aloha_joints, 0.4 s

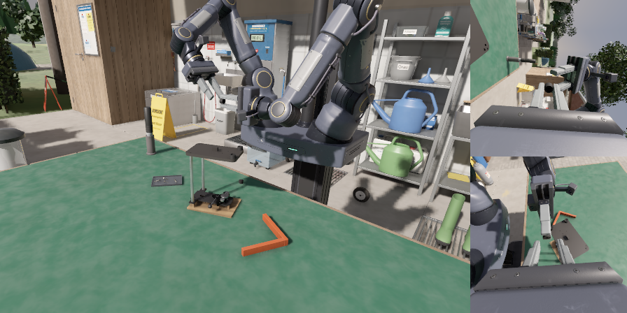R joints 25 14 26 108 21 61 -101, 403 -118 350, 0 71 -71, 100 0 0, 34. L joints -10 42 -3 117 90 70 -67, 399 -79 334, 0 -100 0, 0 0 100, 17. Torso joints 565. Base. Camera 1045 529 501, -70 -61 -37, -66 75 3
[-0.182, 0.732, -0.057, 2.035, 1.578, 1.227, -1.170, 0.16, 0.445, 0.241, 0.460, 1.892, 0.374, 1.060, -1.756, 0.31, 0.565, 0.000, 0.000, 0.000]

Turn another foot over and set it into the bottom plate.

[-0.301, 0.659, -0.161, 1.919, 1.365, 1.021, -0.879, 0.00, 0.452, 0.231, 0.458, 1.882, 0.375, 1.084, -1.758, 0.31, 0.565, 0.000, 0.000, 0.000]
